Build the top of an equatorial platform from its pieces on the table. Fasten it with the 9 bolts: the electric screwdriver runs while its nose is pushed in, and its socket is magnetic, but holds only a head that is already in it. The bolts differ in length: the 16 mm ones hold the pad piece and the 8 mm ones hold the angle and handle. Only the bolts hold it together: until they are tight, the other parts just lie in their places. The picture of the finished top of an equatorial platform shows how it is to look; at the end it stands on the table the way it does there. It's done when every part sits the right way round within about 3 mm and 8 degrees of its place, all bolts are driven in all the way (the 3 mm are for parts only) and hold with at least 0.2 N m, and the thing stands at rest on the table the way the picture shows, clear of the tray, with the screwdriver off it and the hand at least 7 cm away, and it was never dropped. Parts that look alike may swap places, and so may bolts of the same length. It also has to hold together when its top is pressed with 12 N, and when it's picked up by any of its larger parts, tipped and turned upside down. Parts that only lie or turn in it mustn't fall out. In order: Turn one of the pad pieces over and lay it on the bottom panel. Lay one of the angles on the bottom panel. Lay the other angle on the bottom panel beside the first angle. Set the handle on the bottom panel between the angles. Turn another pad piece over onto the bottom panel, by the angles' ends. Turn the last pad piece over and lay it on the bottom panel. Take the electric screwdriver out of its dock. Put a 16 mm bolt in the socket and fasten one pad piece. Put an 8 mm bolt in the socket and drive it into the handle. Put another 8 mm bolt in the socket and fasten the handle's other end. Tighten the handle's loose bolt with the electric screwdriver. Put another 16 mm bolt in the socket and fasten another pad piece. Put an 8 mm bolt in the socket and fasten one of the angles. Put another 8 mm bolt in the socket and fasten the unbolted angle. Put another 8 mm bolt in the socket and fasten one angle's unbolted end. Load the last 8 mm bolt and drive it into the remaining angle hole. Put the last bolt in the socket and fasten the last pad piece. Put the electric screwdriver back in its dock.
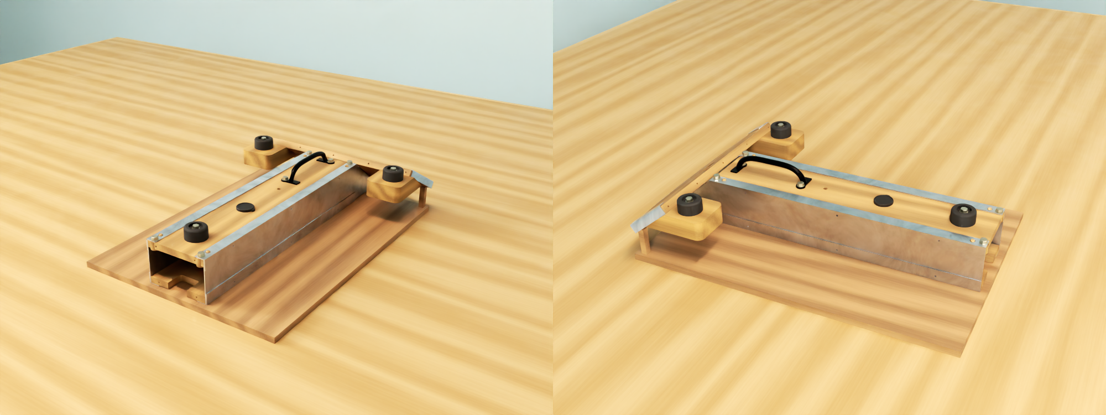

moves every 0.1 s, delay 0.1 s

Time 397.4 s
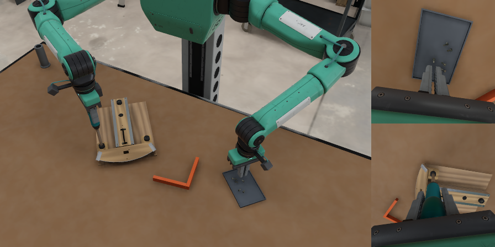C547 R425708452500600500447500585034e378659533 L550751425500600500407500463006e622663476

hold
hold
R499504501
hold
R500503502
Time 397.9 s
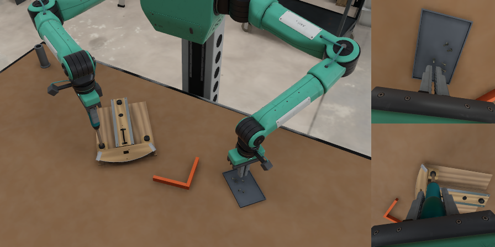C547 R425708452500600500447500585034e378659533 L550751425500600500407500463006e622663476

hold
hold
R499503501
R499504501
hold
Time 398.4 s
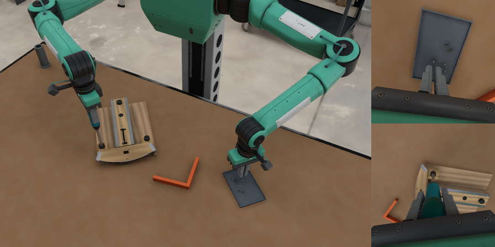C547 R425708452500600500447500585034e378659533 L550751425500600500407500463006e622663476

hold
hold
hold
hold
R500504502
